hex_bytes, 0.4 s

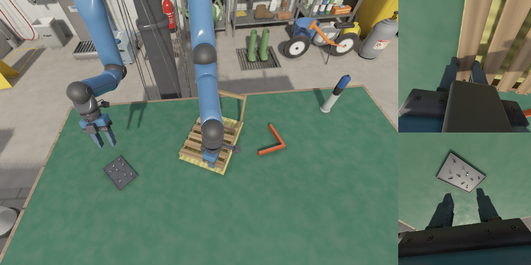R -419 646 422, 9 94 -33, 100 -8 5, 44. L 11 745 373, 0 100 0, 40 0 92, 29. Base. Camera 802, -5 81 58, 100 6 0

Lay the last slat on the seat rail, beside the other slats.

8057FE7FF8008008008817FF7FD7E280080080093F800800800
